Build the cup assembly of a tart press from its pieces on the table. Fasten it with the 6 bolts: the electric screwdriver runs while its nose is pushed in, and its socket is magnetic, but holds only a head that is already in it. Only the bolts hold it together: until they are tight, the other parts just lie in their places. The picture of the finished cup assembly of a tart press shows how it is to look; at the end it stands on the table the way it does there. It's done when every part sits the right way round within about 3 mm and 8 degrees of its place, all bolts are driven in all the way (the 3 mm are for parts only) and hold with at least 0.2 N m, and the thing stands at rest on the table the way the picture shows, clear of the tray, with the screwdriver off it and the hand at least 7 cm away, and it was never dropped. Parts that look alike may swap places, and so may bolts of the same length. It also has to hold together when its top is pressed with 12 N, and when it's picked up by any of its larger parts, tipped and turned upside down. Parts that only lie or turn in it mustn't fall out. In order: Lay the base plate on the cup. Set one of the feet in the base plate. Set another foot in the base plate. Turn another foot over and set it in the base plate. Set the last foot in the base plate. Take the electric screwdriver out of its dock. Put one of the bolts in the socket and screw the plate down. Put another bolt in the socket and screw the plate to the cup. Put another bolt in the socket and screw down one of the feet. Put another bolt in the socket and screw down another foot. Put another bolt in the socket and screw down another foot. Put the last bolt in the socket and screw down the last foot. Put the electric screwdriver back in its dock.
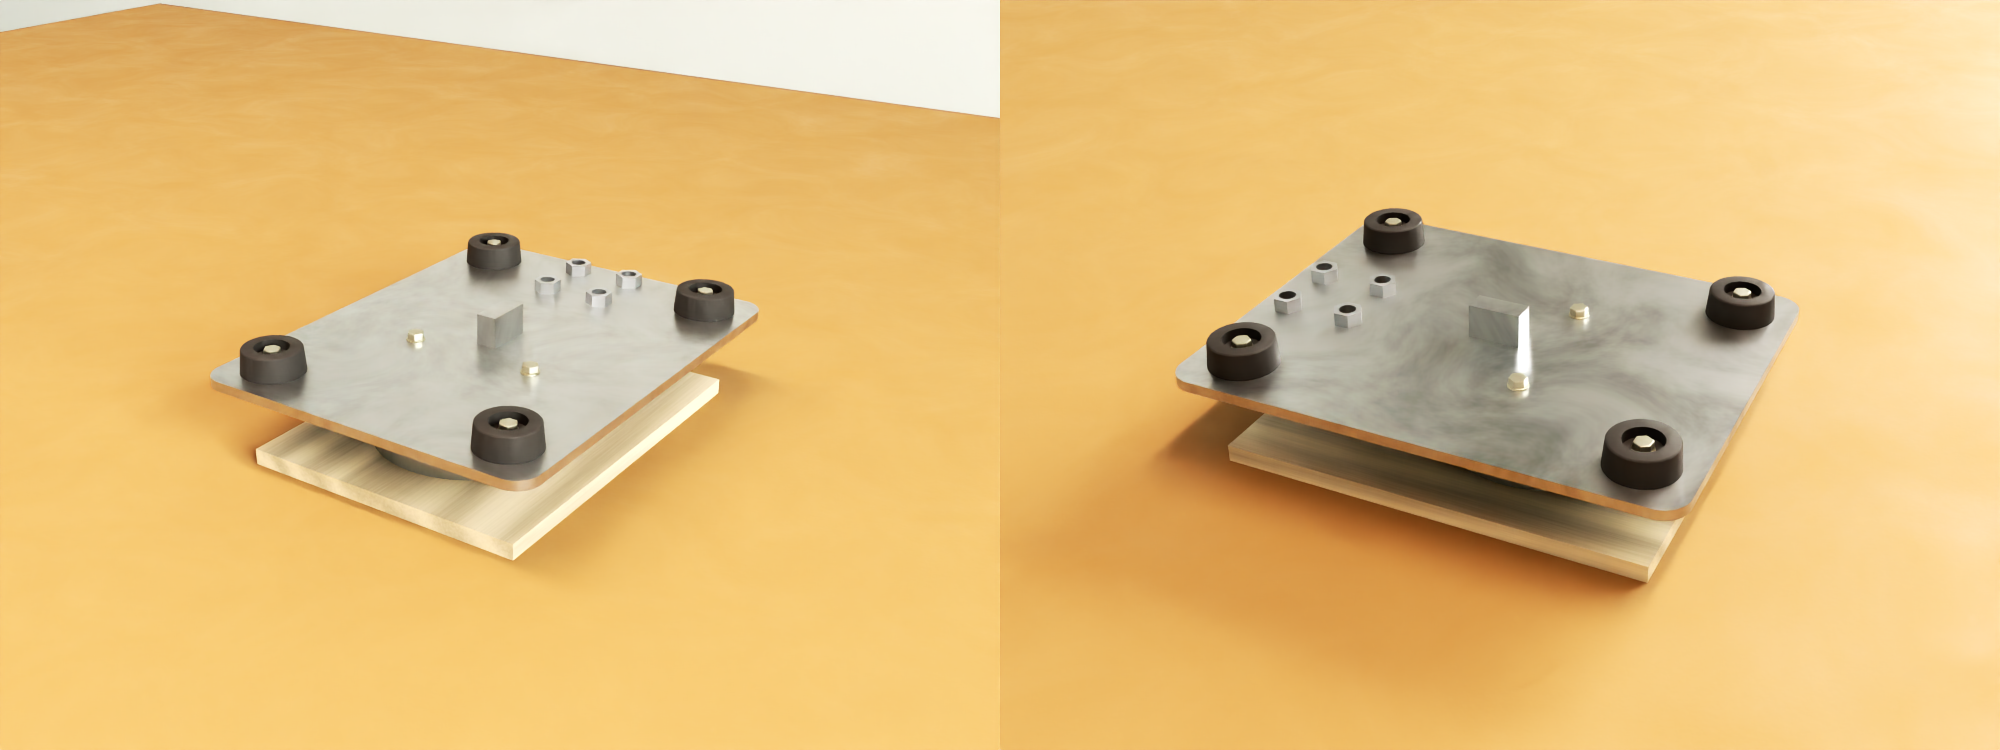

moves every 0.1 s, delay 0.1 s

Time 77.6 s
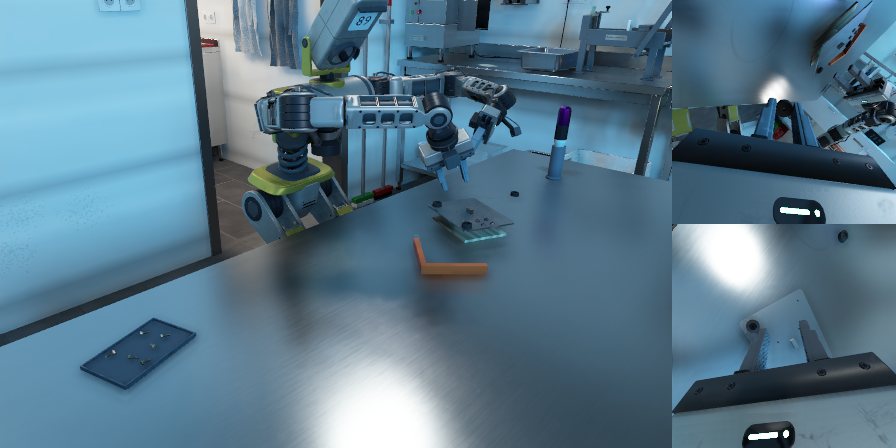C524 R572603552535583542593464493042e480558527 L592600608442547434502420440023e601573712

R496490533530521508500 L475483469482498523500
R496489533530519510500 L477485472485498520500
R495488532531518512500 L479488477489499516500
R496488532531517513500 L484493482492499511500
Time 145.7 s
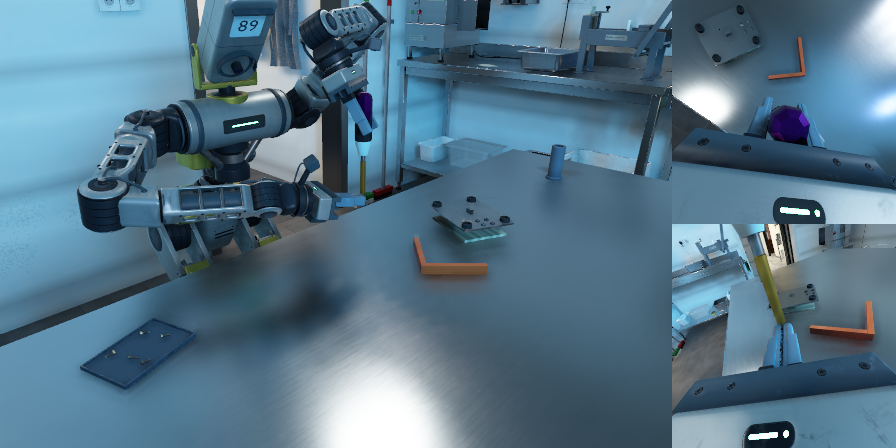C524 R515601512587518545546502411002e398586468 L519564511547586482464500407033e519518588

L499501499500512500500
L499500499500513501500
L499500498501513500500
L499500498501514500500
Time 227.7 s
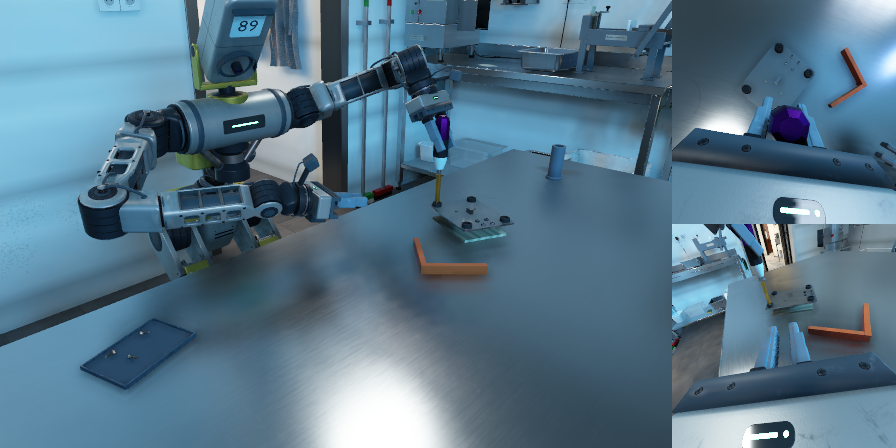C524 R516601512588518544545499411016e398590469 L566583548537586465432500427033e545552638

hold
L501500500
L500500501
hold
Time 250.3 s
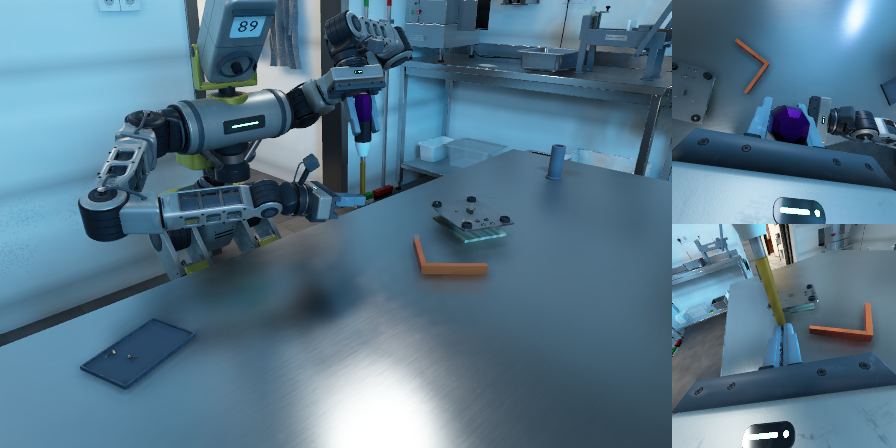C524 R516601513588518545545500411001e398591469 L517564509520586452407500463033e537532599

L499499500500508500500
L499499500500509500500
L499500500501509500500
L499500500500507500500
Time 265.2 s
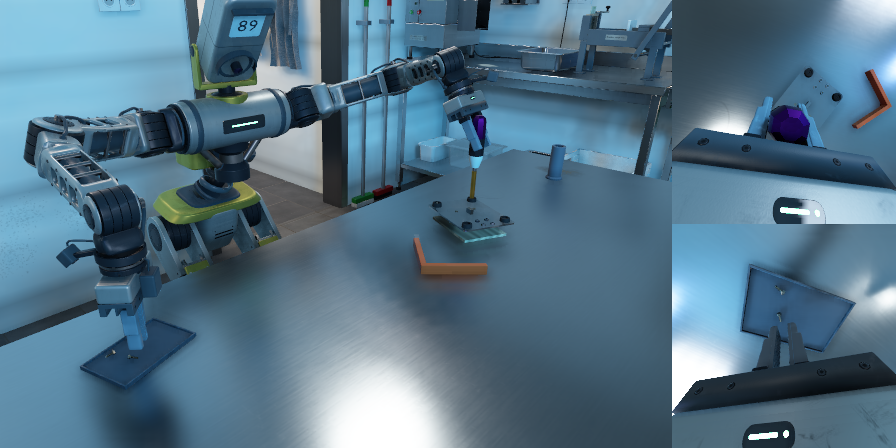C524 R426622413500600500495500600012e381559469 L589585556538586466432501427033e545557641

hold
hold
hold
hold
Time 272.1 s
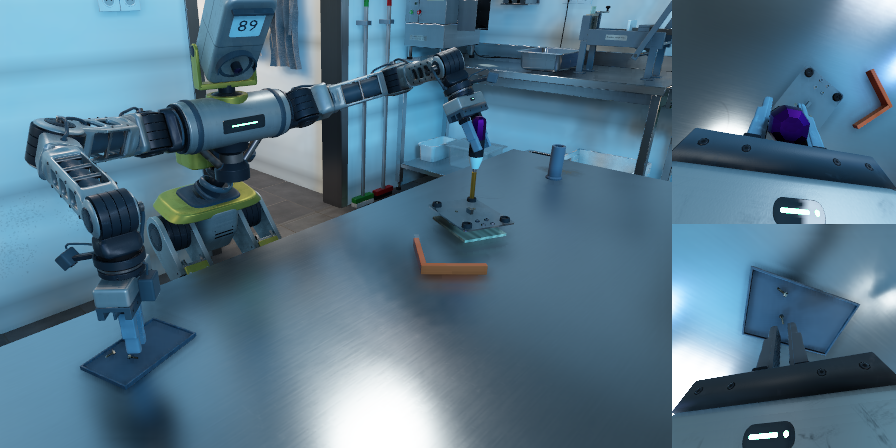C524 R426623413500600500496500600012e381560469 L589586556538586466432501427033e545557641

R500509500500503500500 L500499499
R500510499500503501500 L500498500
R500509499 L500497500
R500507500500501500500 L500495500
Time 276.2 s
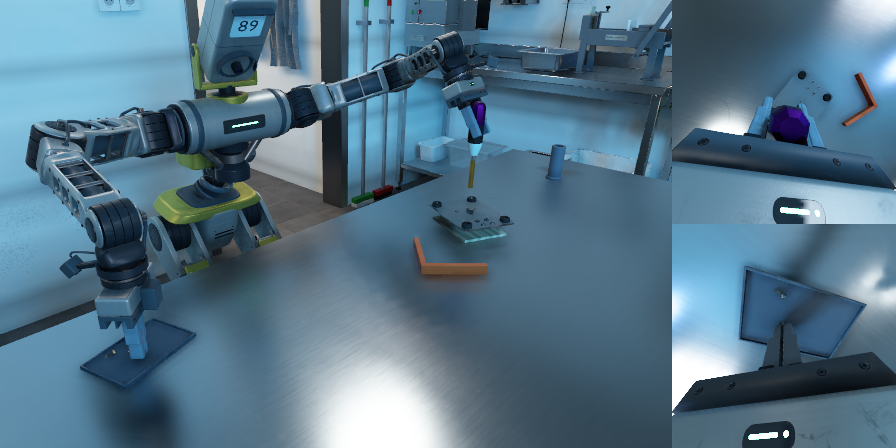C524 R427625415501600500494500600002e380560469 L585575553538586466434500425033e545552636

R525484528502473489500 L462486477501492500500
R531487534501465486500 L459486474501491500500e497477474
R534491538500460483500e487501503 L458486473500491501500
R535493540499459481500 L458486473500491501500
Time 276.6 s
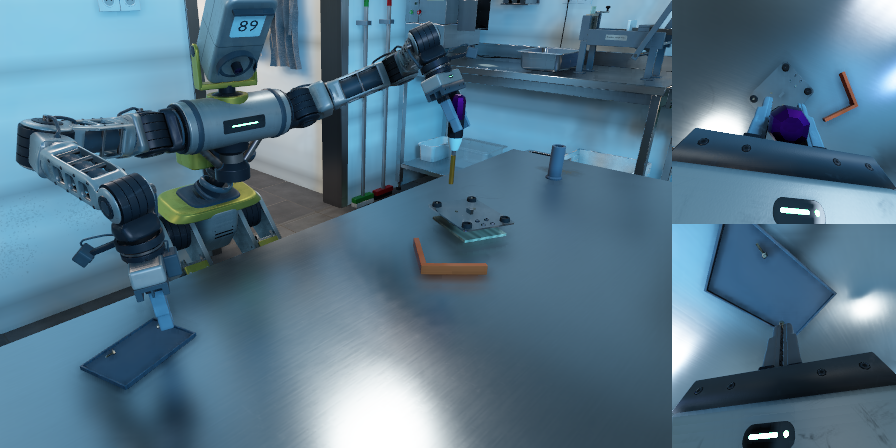C524 R438619427517598506453503588002e374560471 L569570543542586472443500418033e544544626

R536492541497459480500 L458487473500492500500
R536493541494460479500 L457487472500492500500
R536493541492461478500 L458487473500491500500
R536493541490461477500 L458487473500491500500
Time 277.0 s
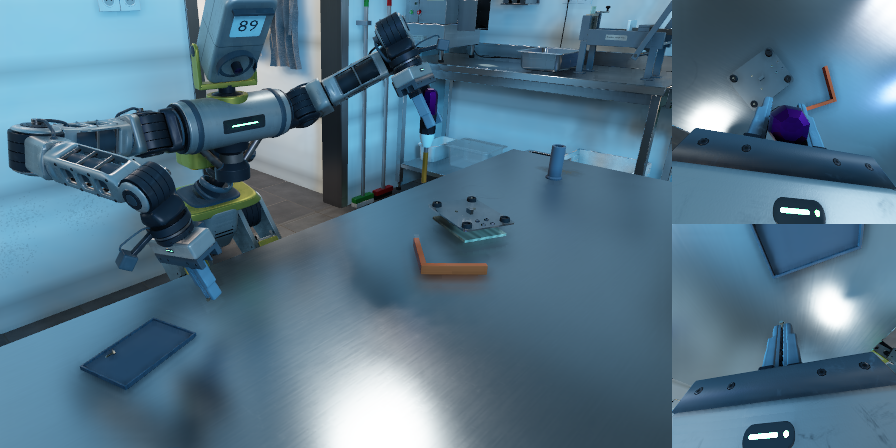C524 R454616444538591516415527546002e370563471 L551564531544587477454500411033e540534610

R535493540488462476500 L458489473500491500500
R535492540485464475500 L457488472499491499500e474480461
R535491540484466474500e501506499 L458487473499491499500
R535490541482468473500 L462490476500492499500
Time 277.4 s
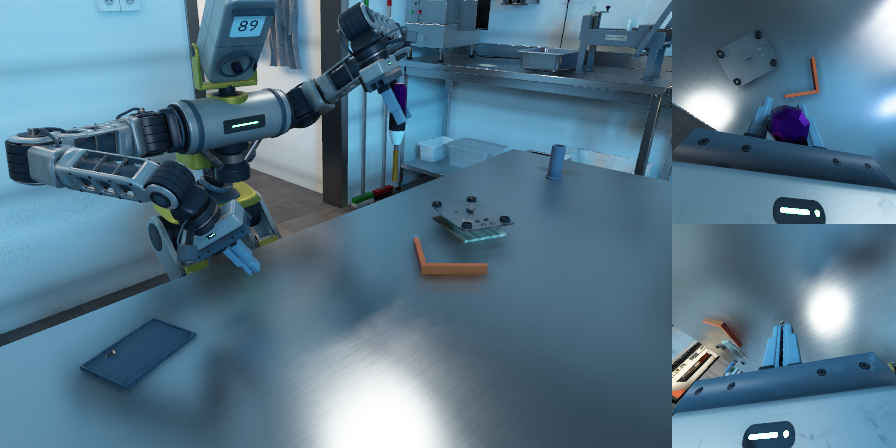C524 R469613462556578526421560490002e370567471 L533560519548586483467500406033e530526593

R536490541480470472500 L468495480500494500500e471485474
R535491540479471471500 L477500485500495500500
R535491540477473470500 L485502491499497500500
R535491539475476470500 L493504496
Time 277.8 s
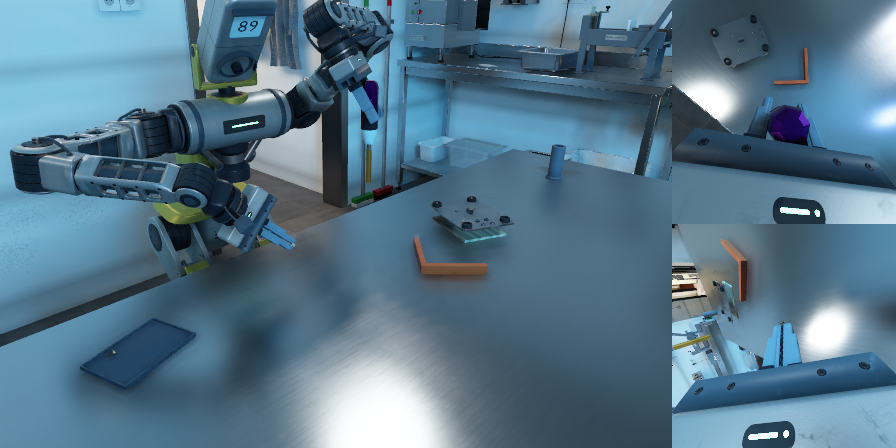C524 R483608479572561534465574442002e373572469 L520558512550586488476501403033e521522584

R534491540474478469500 L498503499500500500500
R534490540473480469500
R534491539472482468500 L500501500
R534491538473485469500e528522498 L500500500
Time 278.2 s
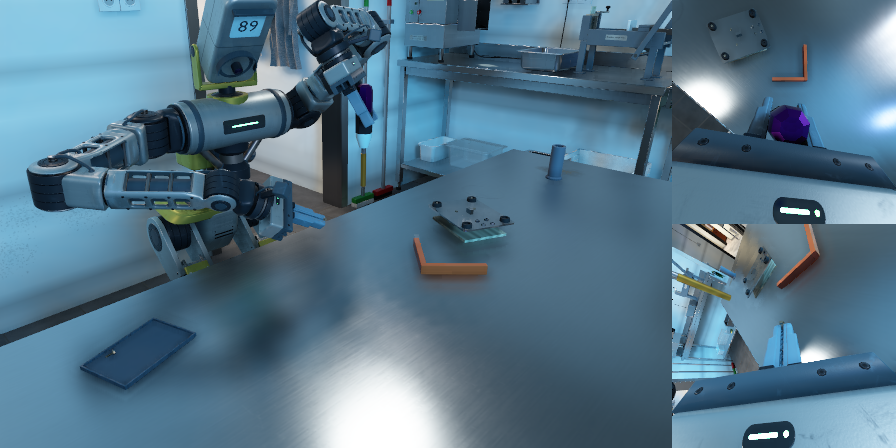C524 R498604496583540540518549414002e382580468 L519559511550586488476500403033e521522583

R533492535475488471500
R529494529479491477500
R523496521484494483500
R517497513491497490500
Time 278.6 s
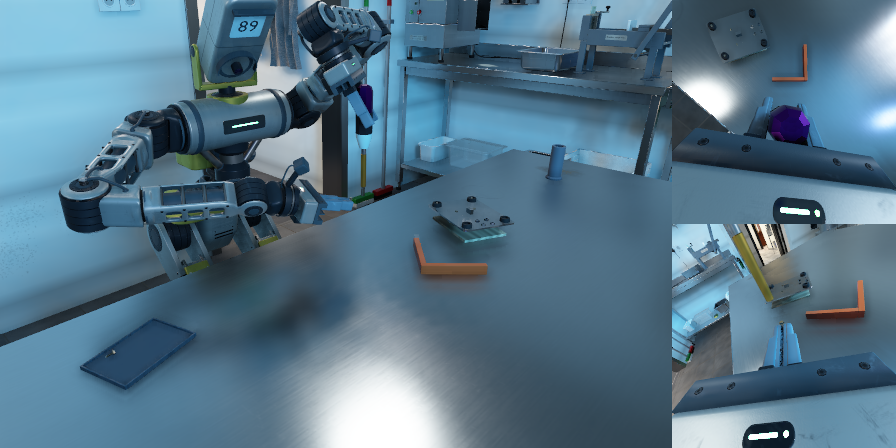C524 R511601510588521544543506410002e394589468 L519560511550586488476500403033e521522583

R511500508496499495500
R505501503
R501501501
hold
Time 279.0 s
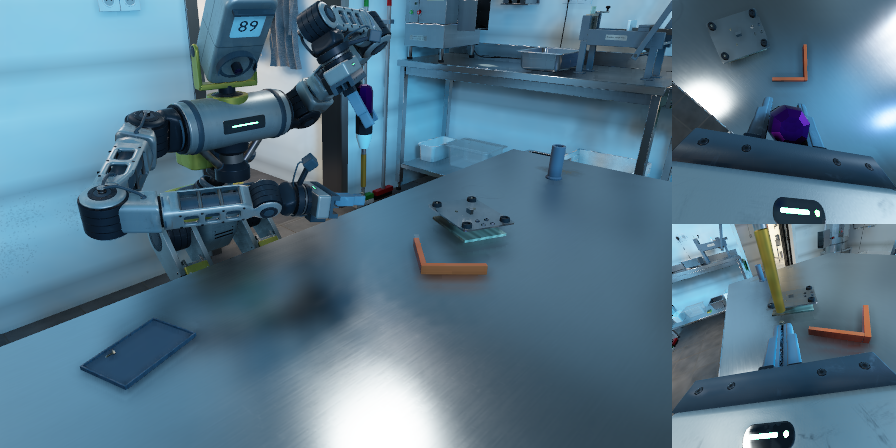C524 R515601513588517544545497411002e397590469 L519560511550586488476500403033e521522583

hold
R500500500
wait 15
L499501501
L499503501
L499505501
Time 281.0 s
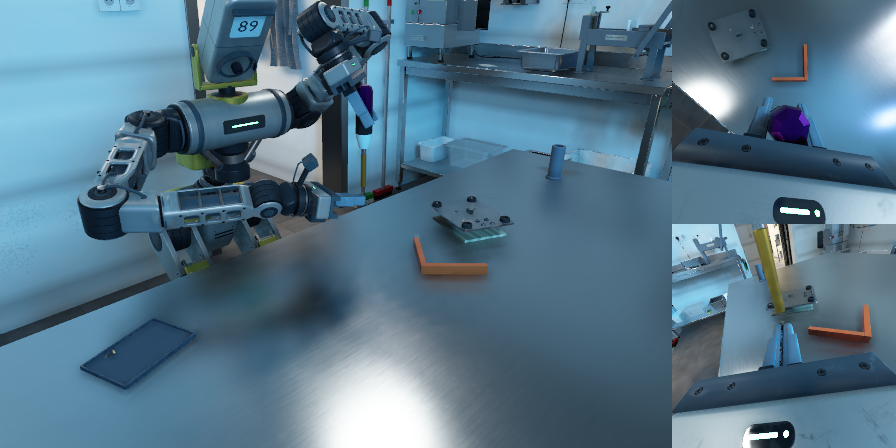C524 R515601513588517544545498411002e397590469 L519560511550586488476500403033e521523583

L499506501e500499501
R500499500 L499506501
L499504501
L499503500
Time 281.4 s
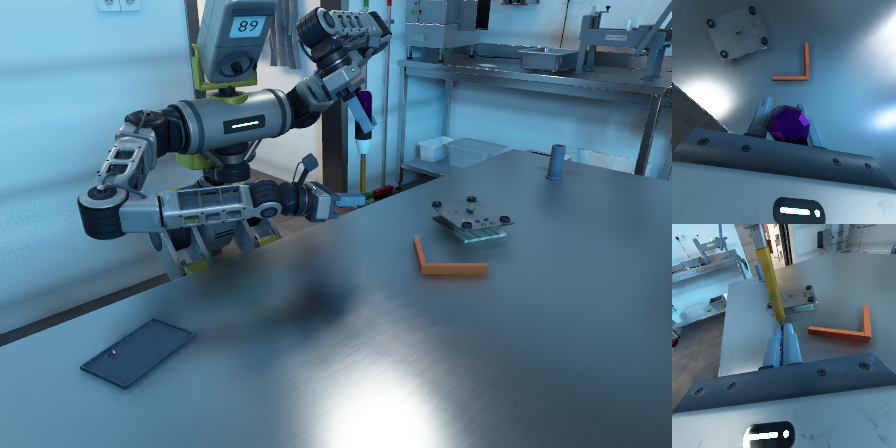C524 R515601512588517544545498411002e397590469 L519563511550586488476500403033e521523583

L499502500500502500500
L499501500500505500500
L499500499500507500500
L500500499500508500500
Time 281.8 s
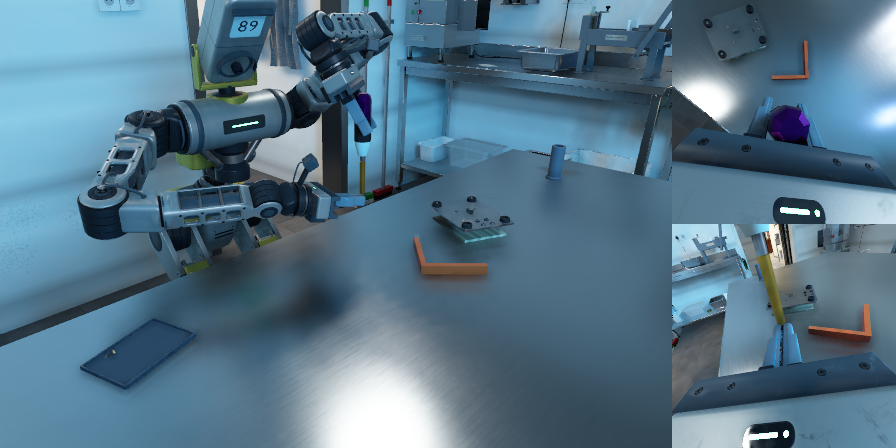C524 R515601513588518544545498411002e397590469 L519564511549586486472500404033e523523584

L499500499500509500500
L499500500500509500500
L499500499500508500500
L500500499500508501500
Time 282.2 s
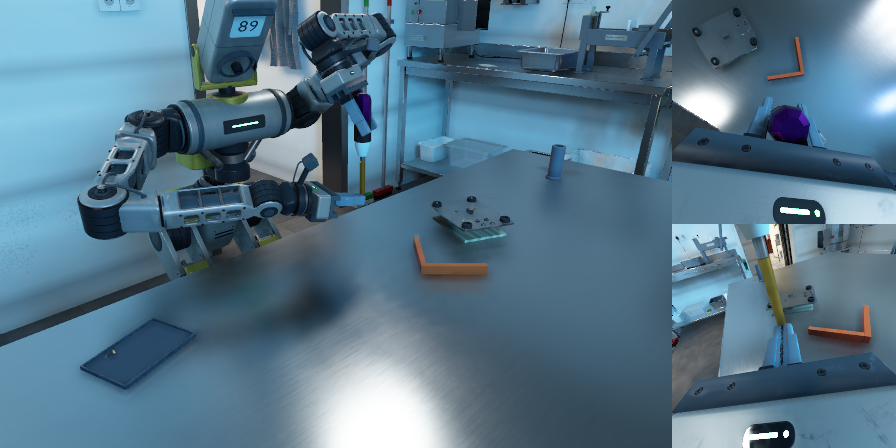C524 R515601513588517544545498411001e397590469 L519564511547586479460500408033e525524587

L499499499500509500500
L499499499500509500500
L499499499500508500500
L500500499500508500500
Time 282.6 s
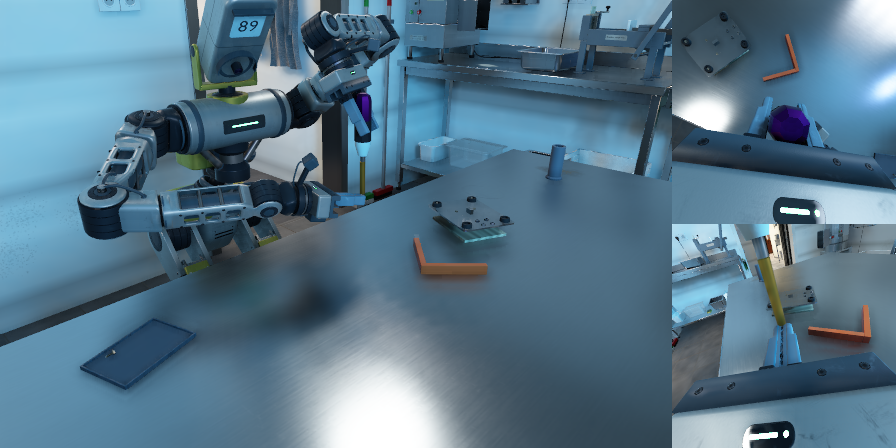C524 R515601512588517544545498411001e397590469 L518564510544586474448500414033e527525589

L500500500500507500500
L500500500500505500500
L500500500500503500500
L500500500
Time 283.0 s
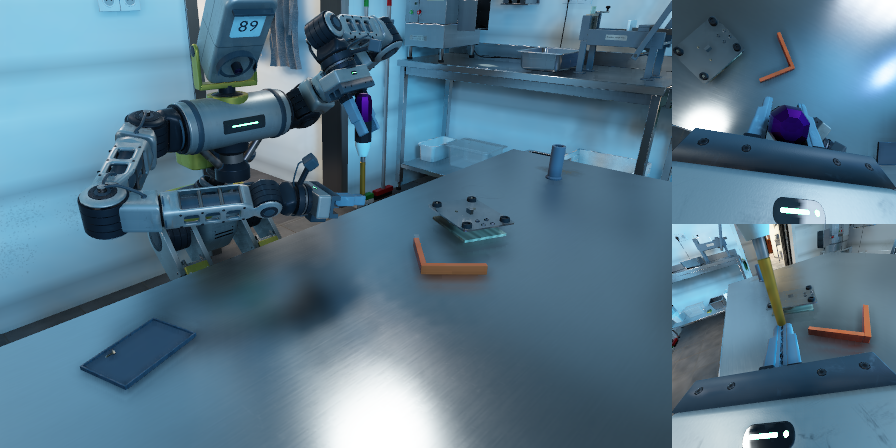C524 R516601513588518544545498411001e398590469 L518564510542586470441500419033e529526590

hold
hold
hold
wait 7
R500500500500500500514
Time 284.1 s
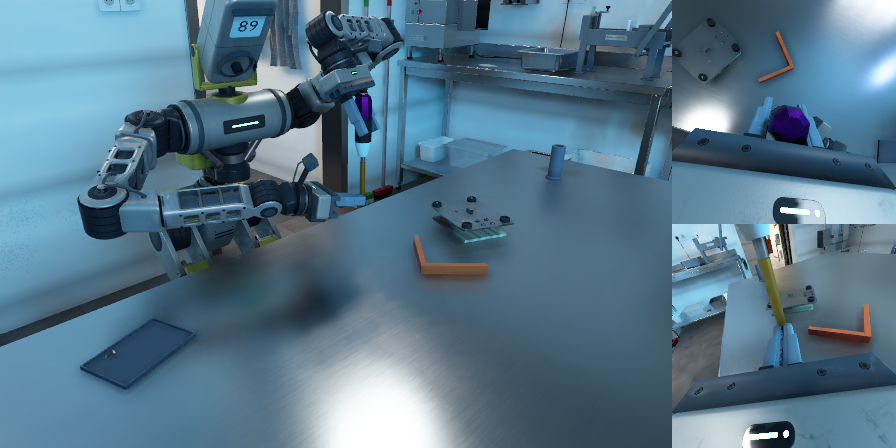C524 R516601512588518544545498411002e398590469 L518564510541586470441500420033e529526590

hold
hold
hold
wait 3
L500496501
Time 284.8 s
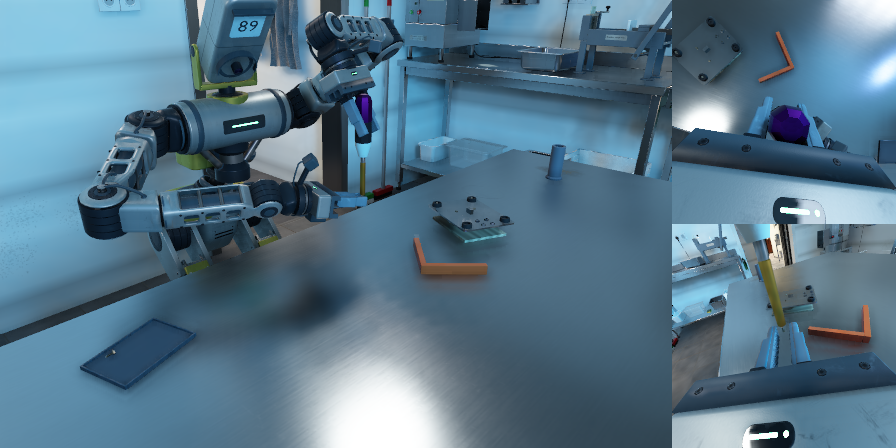C524 R516601512588518544545498411016e398590469 L518564510541586470441500420033e529526590

L503492502
L508489504
L516490506
L526493508
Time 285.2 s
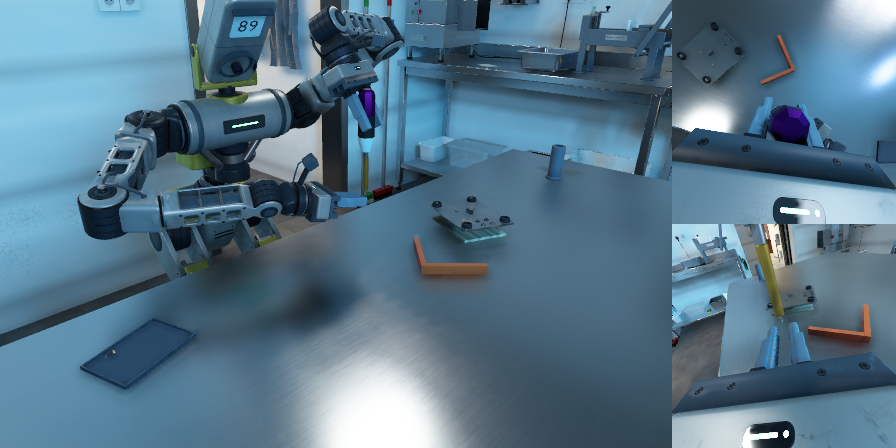C524 R516601512588518544545498411016e398590469 L522561512541586470441500420033e530526592

L535497509500501500500e512506518
L543503509
L547506509500502500500
L550509508500502500500
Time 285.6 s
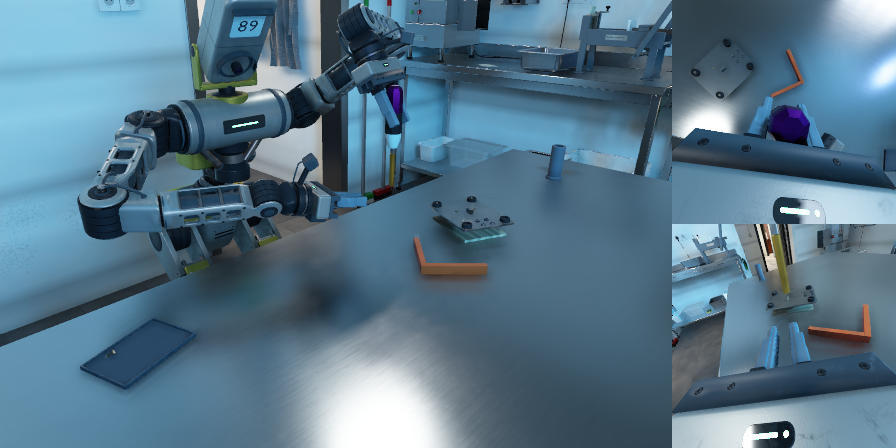C524 R516601512588518544545498411016e398590469 L539562515541586469439500421033e536531600

L550510507500502500500
L550509507500502500500
L550509507500502500500
L551509508500502499500
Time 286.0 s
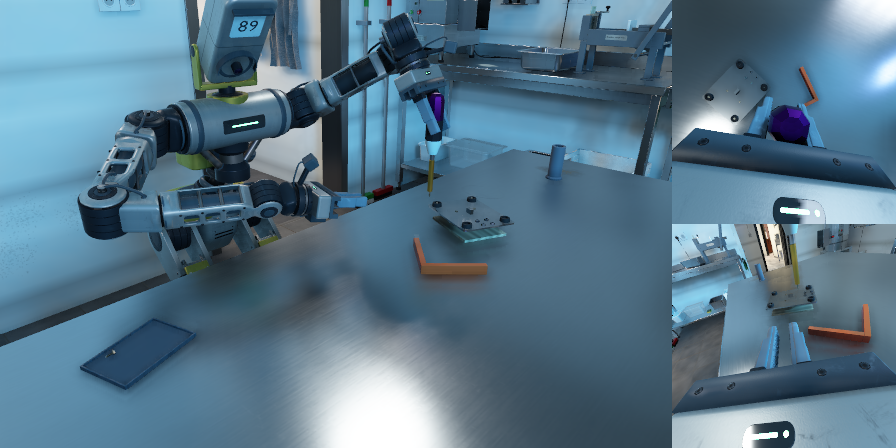C524 R516601512588518544545498411016e398590469 L561566518539586468437500423033e542538606

L551510508500502499500e507511507
L551510508500502500500
L549509507500502500500
L548511508500502500500
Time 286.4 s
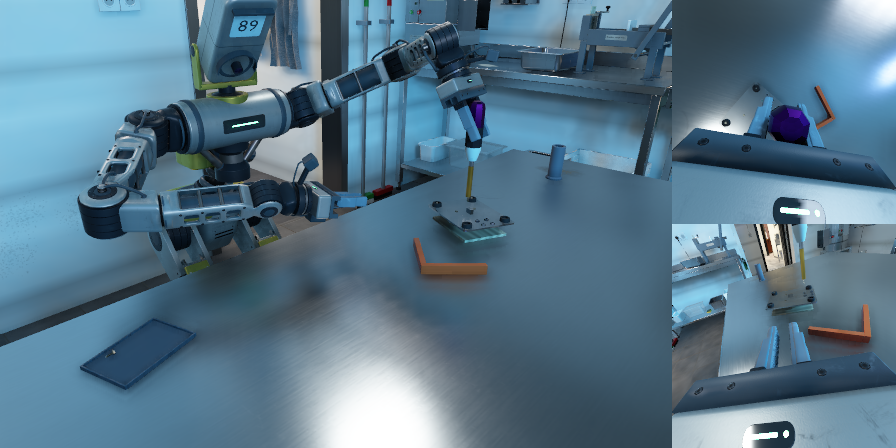C524 R516601512588518544545498411016e398590469 L583571522538586467434500425033e545543607

L543511507500502499500
L534512506500502499500
L524512504
L514511502
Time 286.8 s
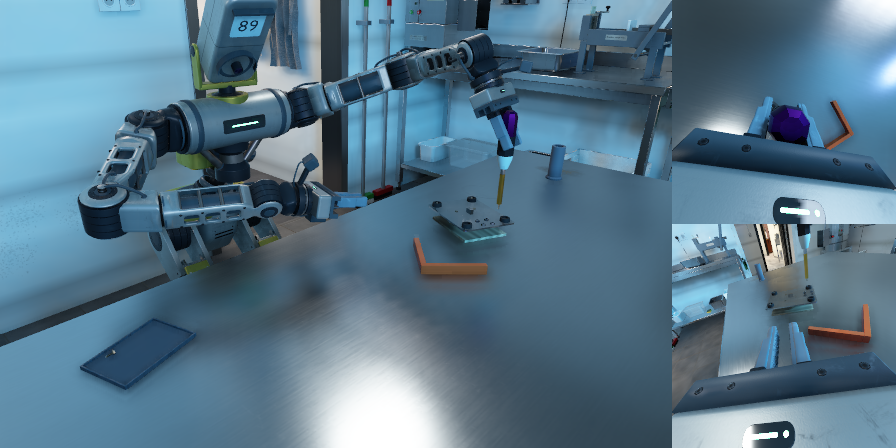C524 R516601512588518544545498411016e398590469 L598577524538586466432501427033e546548606

L506508501
L501505500
hold
hold
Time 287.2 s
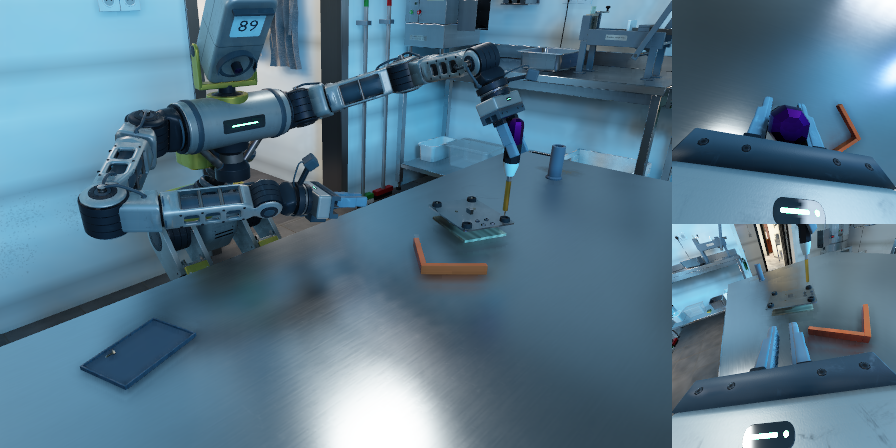C524 R516601512588518544545498411016e398590469 L600580525538586466432501426033e547549606

hold
hold
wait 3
L500499501
hold
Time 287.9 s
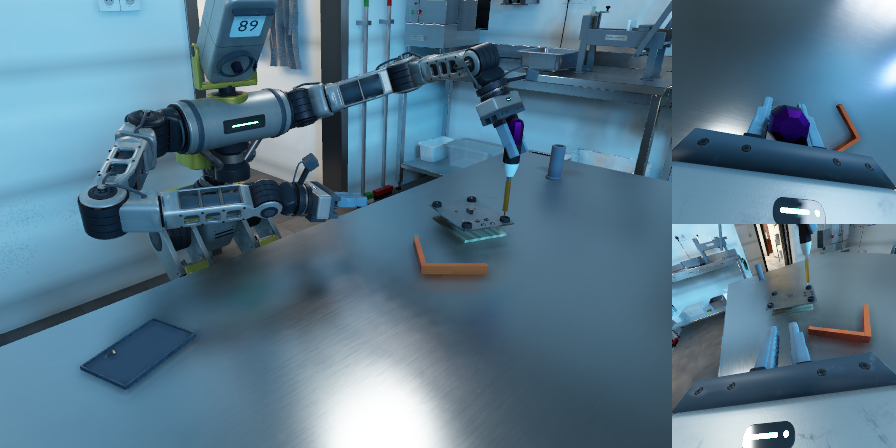C524 R516601512588518544545498411016e398590469 L600580525538586466432501426033e547549606

hold
hold
hold
hold
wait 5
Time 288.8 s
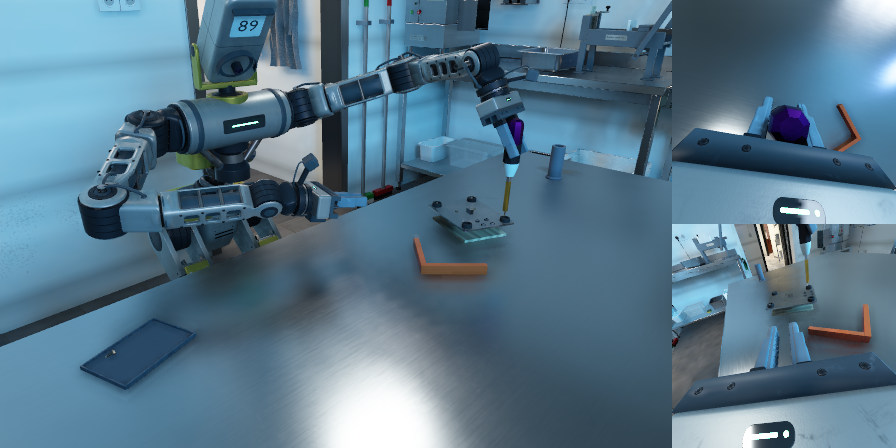C524 R516601512588518544545498411016e398590469 L600580525538586466432501426033e547549606

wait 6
L500499499
L500501499
L500502499
L500503500
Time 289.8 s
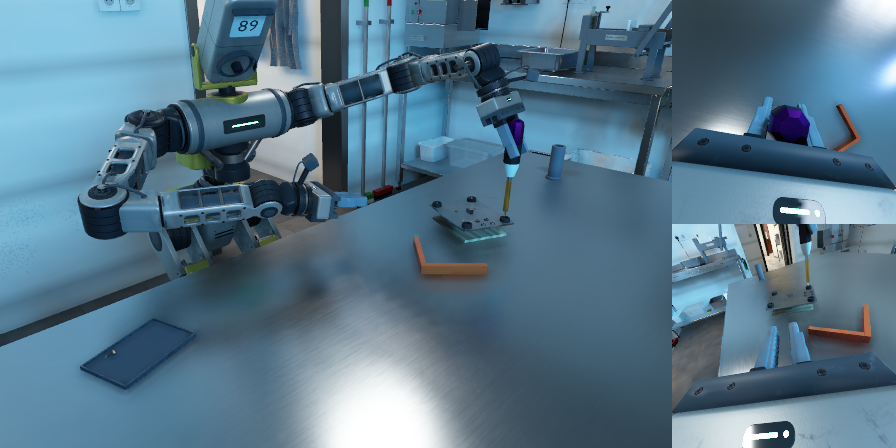C524 R516601512588518544545498411016e398590469 L600581524538586466432501426033e547550606

L500502500
L500502500
L500502500
L500502500
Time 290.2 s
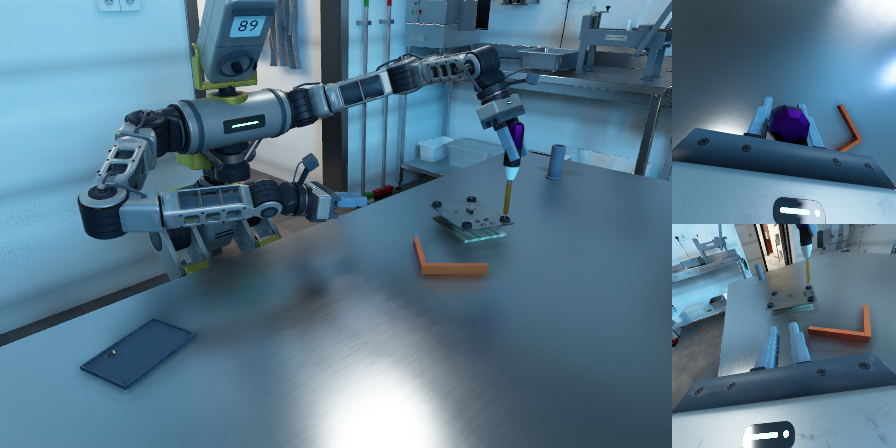C524 R516601512588518544545498411016e398590469 L600582524538586466432501426033e547550606

L500501501
L500500501
hold
hold
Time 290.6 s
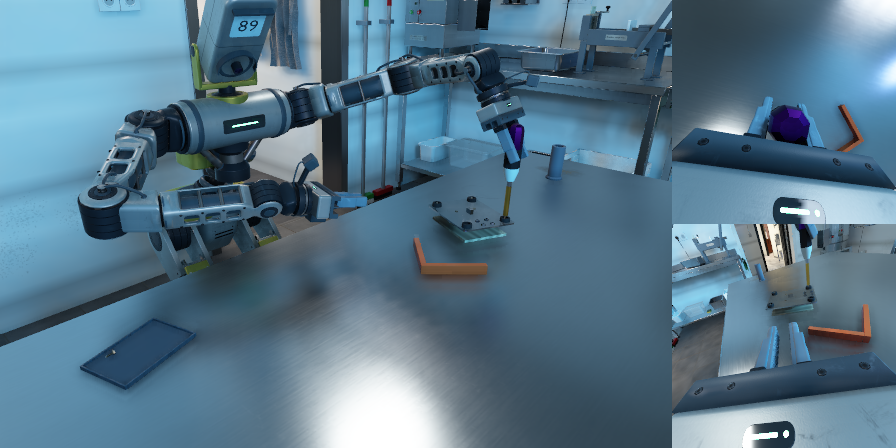C524 R516601512588518544545498411016e398590469 L601583524538586466432501426033e547551606

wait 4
L499499500
hold
L499500501
hold
L500501500
hold
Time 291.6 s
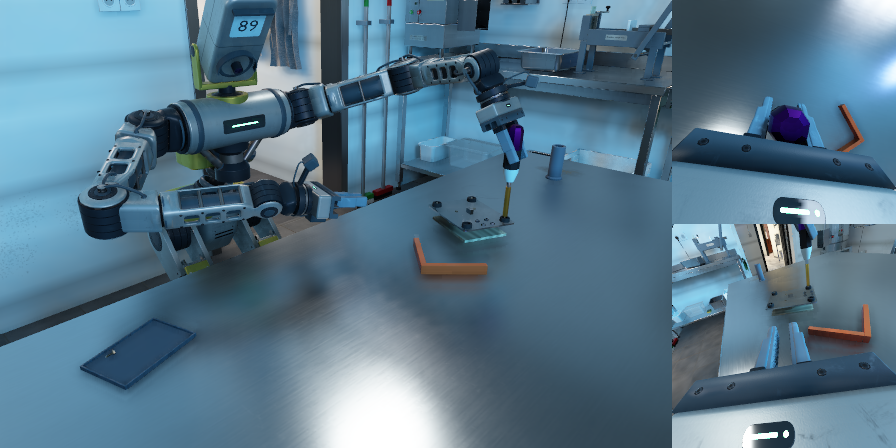C524 R516601512588518544545498411016e398590469 L600583525538586466432501426033e547551606

L500500499
L501499500
L500499501
L499499502
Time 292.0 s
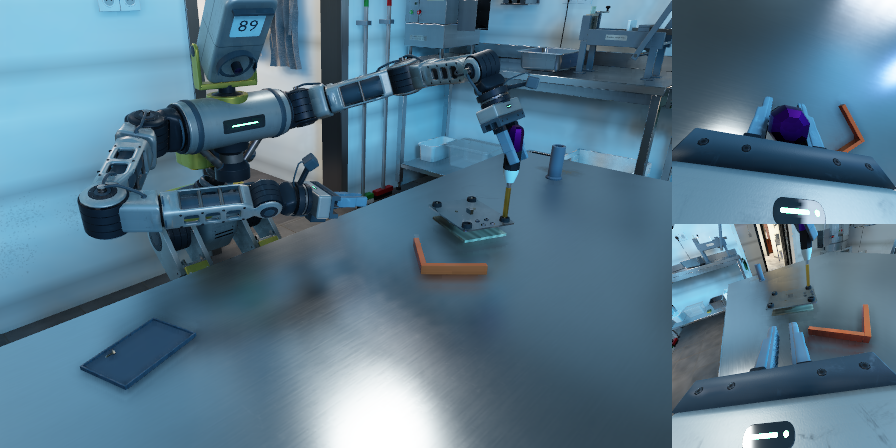C524 R516601512588518544545498411016e398590469 L601584524538586466432501426033e547551606

hold
L498499500
L498500499
L499500499
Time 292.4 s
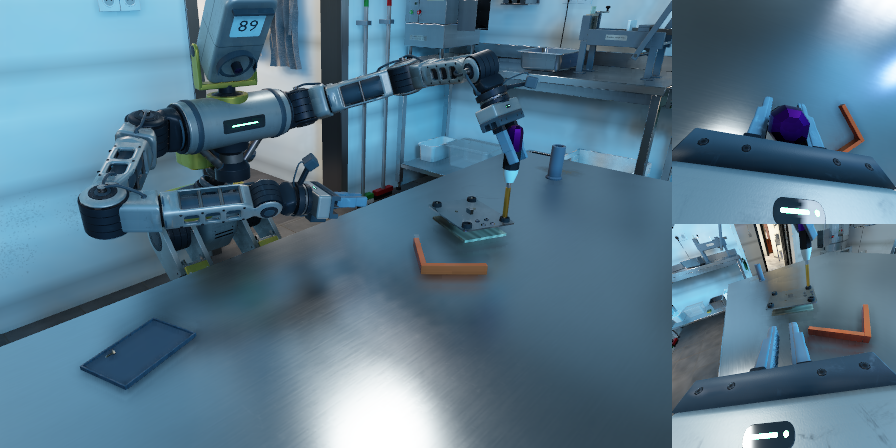C524 R516601512588518544545498411016e398590469 L600584525538586466432501426033e547551607

L501500499500501501500
hold
L500500501
hold
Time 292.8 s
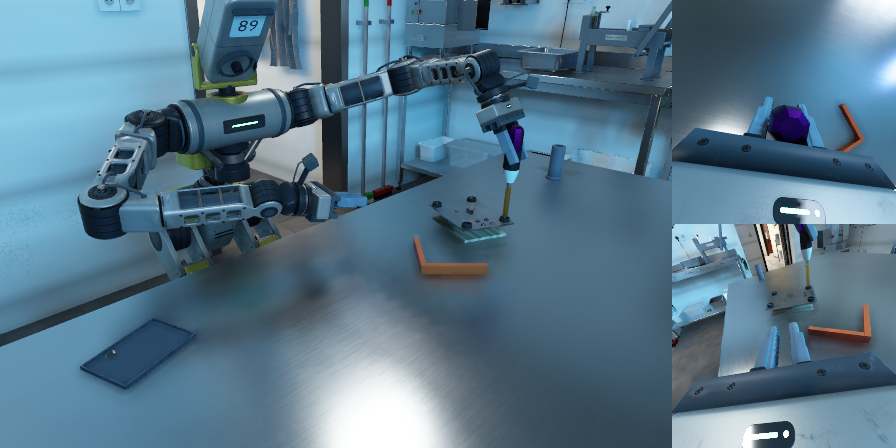C524 R516601512588518544545498411016e398590469 L600584524537586466432501427033e547551606

hold
hold
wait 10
R496500498
R491500493499499501500 L500501500
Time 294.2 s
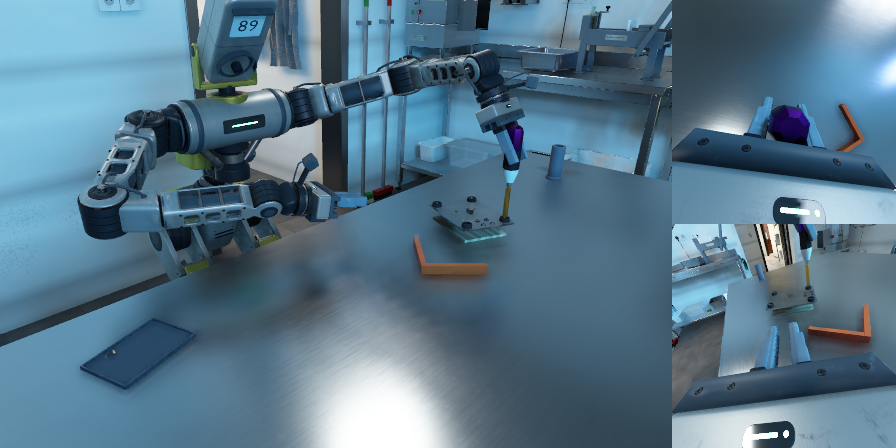C524 R515601512588518544545498411016e397590469 L600584525538586465432501427033e547551607

R482502485498499503495 L500502500
R473503476496500505500 L500504500
R467506469493500508500 L500505500
R464507465491499511500 L500506500
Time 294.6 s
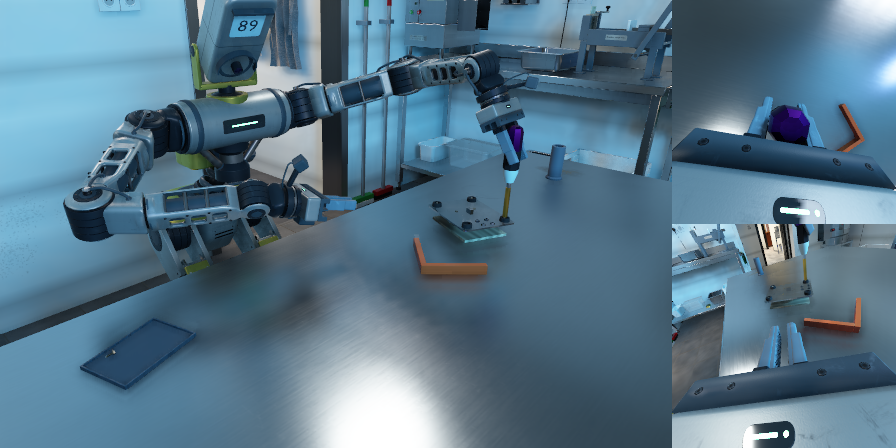C524 R506602505587524543545496411011e386589469 L600584525538586465432501427033e547551607

R463508463490498513500 L500506500
R463508462490498514500 L500506500
R463508462491499514500
R462508462491499514500
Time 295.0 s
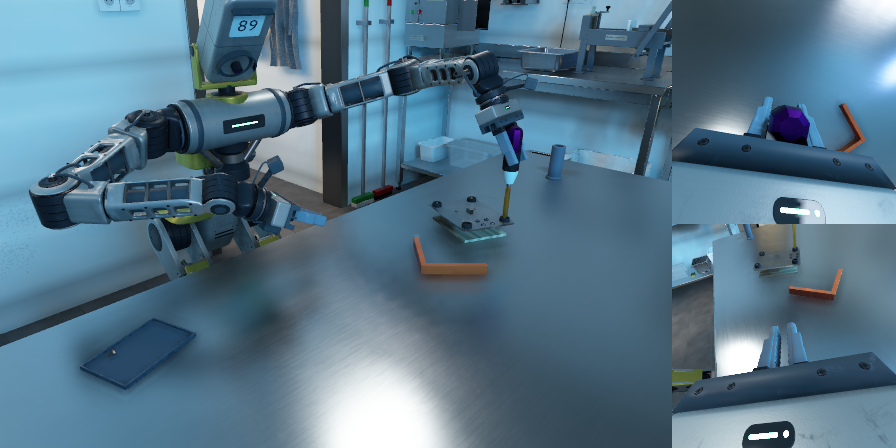C524 R490605489579546540548492413011e374583470 L600584525538586465432501427033e548551607

R462509461490498514500
R462509461490498514500e486486504
R461509461491498514500
R461509461491498514500 L500506500
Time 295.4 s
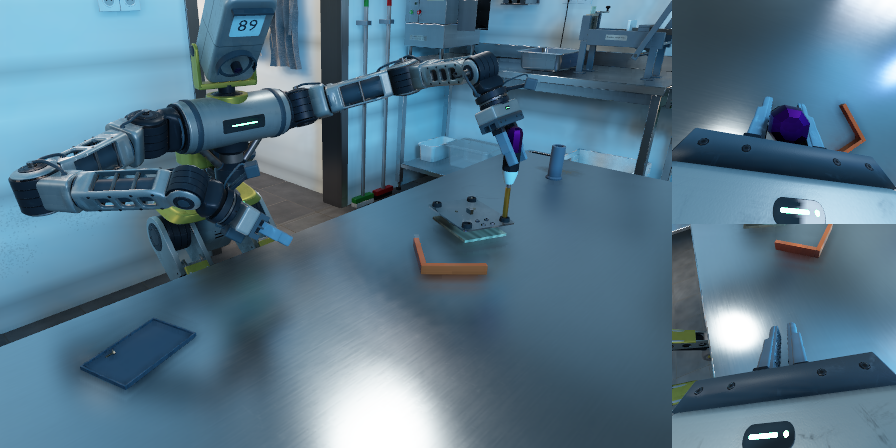C524 R474609473567566534552490415011e367578472 L600584525538586465432501427033e548551607

R461509461491497514500
R462507462491497514500
R462507462491497514500
R461508461490497514500 L501506499
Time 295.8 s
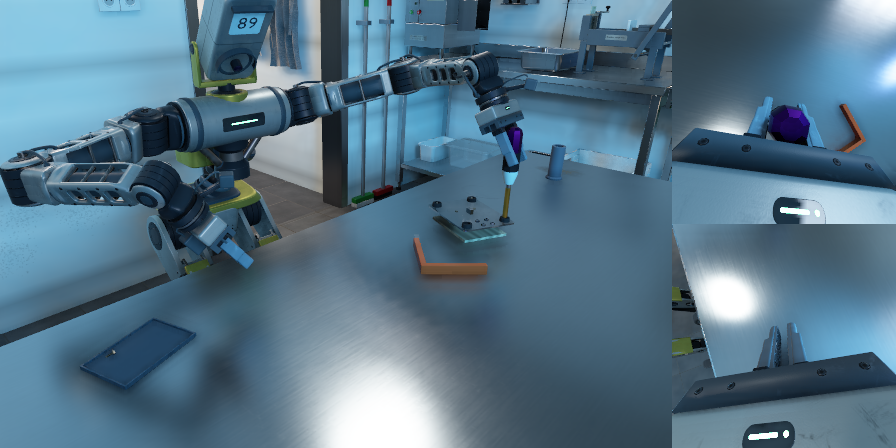C524 R457612456551582527557490419011e364575473 L600585525538586465432501427033e548551607

R460508461491498515500
R460507461491498515500
R461507461491497515500 L500506500
R460508460491497514500
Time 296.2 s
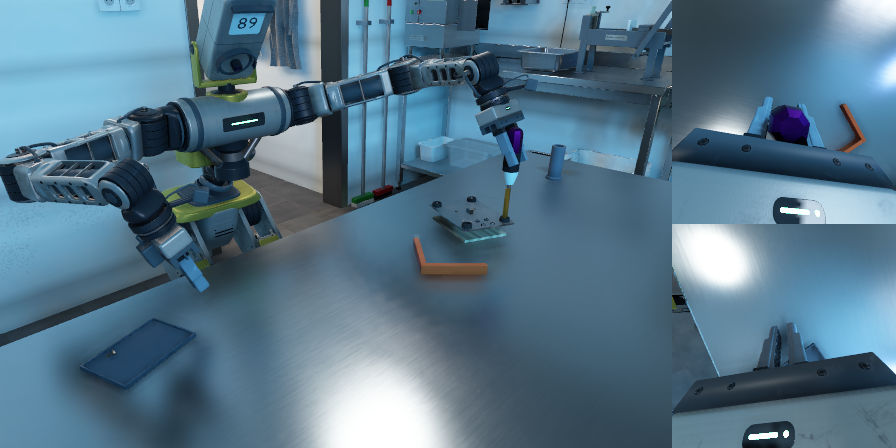C524 R440615440532593516562492422011e365574473 L600585525538586465432501427033e548551607

R460508460492497514500
R460507460492497515500
R464507463492497514500e509494496
R468509467493497512500 Le499503499
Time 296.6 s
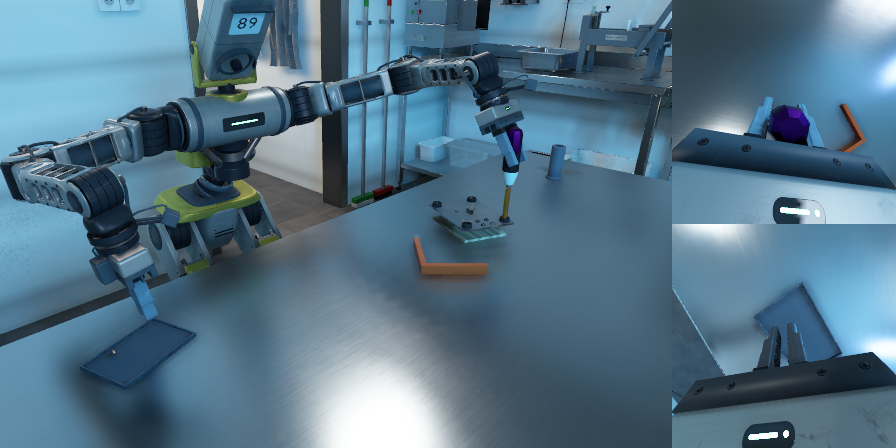C524 R422618423512599507567497425011e367573471 L600585525538586465432501427033e548551607

R475510474494498509500e507498497 L500507500
R484511483496499506500 Le499504499
R492507490498499503500e502497499
R497507495
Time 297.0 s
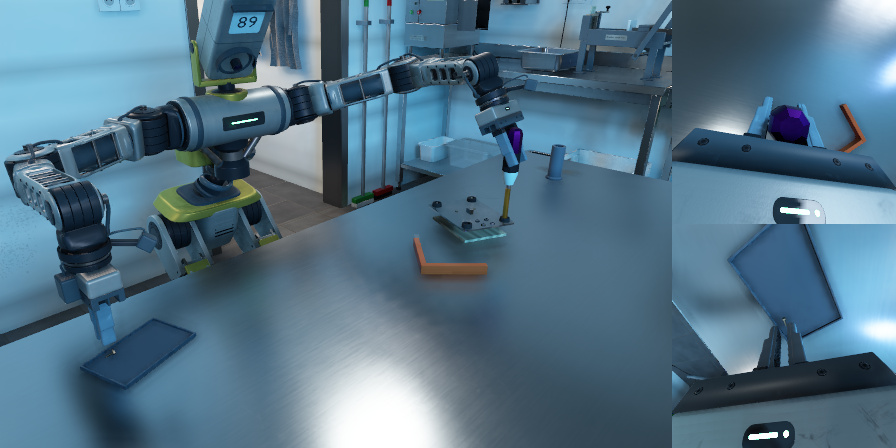C524 R413622414500600500569500427011e369573471 L600585525538586465432500427033e548551607

hold
hold
hold
hold
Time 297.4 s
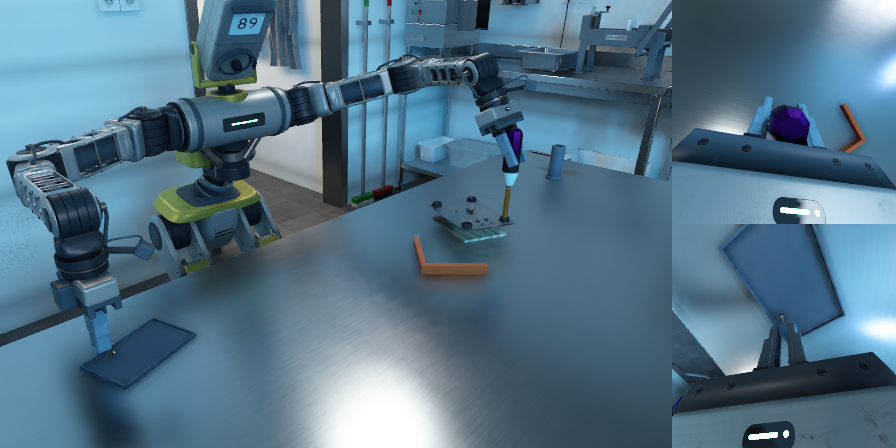C524 R412623413500600500569500428011e370572471 L600585525538586465432501427033e548550608

hold
L500506499
hold
L500507500
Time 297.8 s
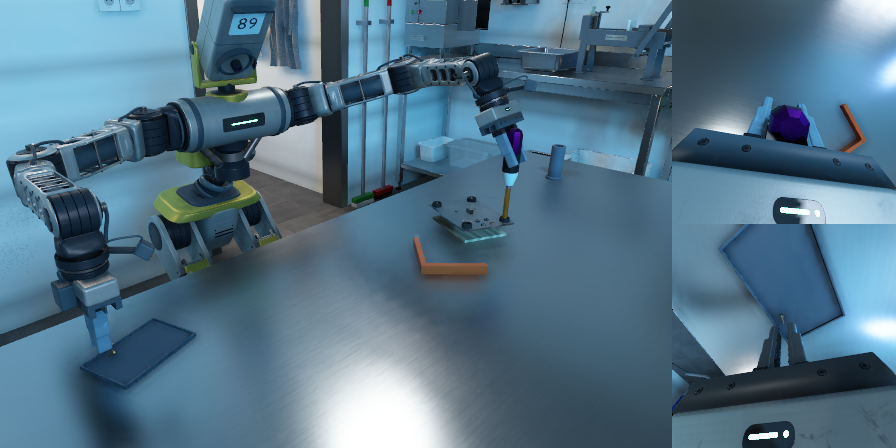C524 R412623413500600500569500428011e370572471 L600585525538586465432501427033e548550607

hold
hold
hold
hold
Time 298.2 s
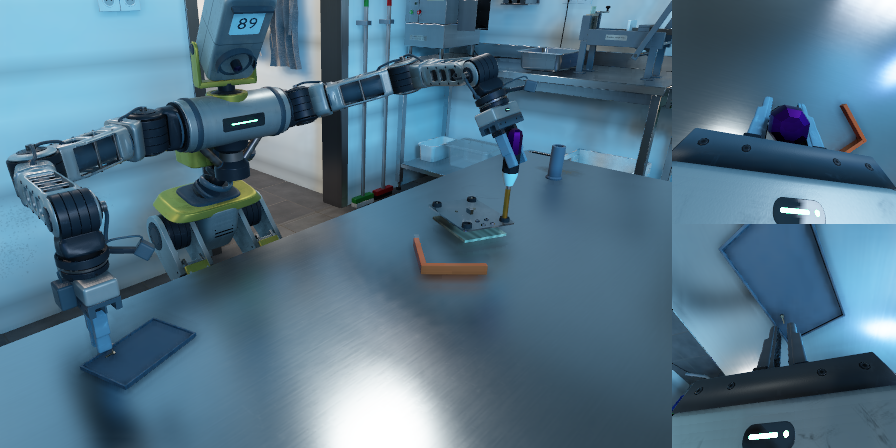C524 R412623413500600500569500428011e370572471 L600585525538586465432501427033e548551608

hold
hold
hold
hold
